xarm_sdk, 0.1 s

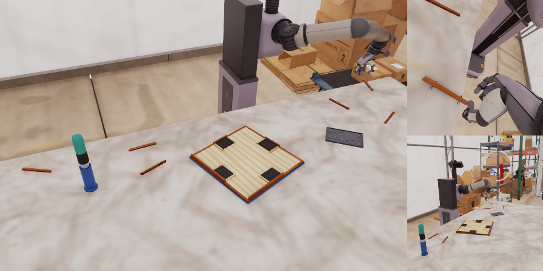R 497 -251 43, 27 -20 -94, -79 51 -34, 11, tips 14 23 90, 15 56 91, 6 37 62, -9 34 55. Base. Camera -863 -1484 914, 28 74 -61, 93 -36 0
arm.set_servo_cartesian([497.4, -251.5, 42.9, -160.4, -1.1, -123.0])
arm.set_gripper_position(116)
arm.move_thumb(14.4, 22.8, 90.5)
arm.move_index(14.5, 55.7, 91.4)
arm.move_middle(5.7, 37.0, 62.5)
arm.move_ring(-8.8, 33.9, 55.3)
base.move(0.0, 0.0, 0.0)

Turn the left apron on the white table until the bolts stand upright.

arm.set_servo_cartesian([495.5, -272.4, 28.4, -174.2, -0.6, -111.4])
arm.set_gripper_position(115)
arm.move_thumb(14.4, 22.6, 90.5)
arm.move_index(14.2, 56.2, 91.4)
arm.move_middle(5.7, 37.1, 61.9)
base.move(-0.2, 0.0, 0.0)
